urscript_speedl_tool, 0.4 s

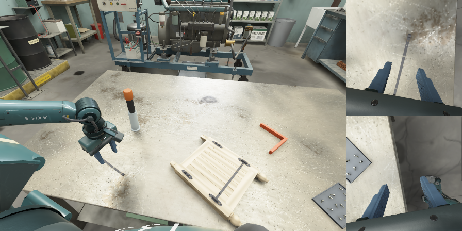R 453 478 58, 14 99 -2, -12 0 -99, 60. L -241 493 346, 0 100 0, -56 0 -83, 48. Base. Head 25 41. Camera 584, 0 66 75, 100 0 0

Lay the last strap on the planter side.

speedl(in_tool([0.000, 0.000, 0.000, 0.00, 0.00, 0.00]), a=5) # right
rq_move(115) # right
speedl(in_tool([-0.006, 0.001, 0.137, 0.00, 0.00, 0.00]), a=5) # left
rq_move(161) # left
set_base([0.000, 0.000, 0.000])
set_head([0.00, 0.00])
